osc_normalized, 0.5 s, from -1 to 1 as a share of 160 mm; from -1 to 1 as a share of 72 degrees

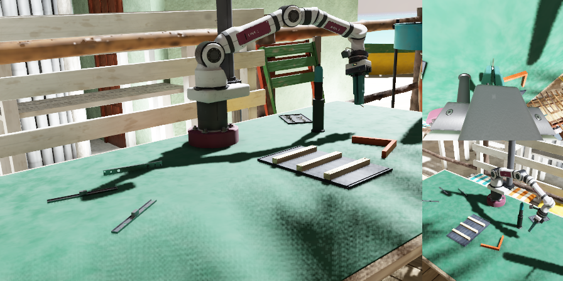R 239 461 98, 27 -27 -92, 96 5 26, 6. Camera 1165 -850 396, -78 56 -26, 60 80 -5

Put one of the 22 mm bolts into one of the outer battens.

[0.645, -0.320, 0.061, -0.193, -0.059, 0.144, 1.00]
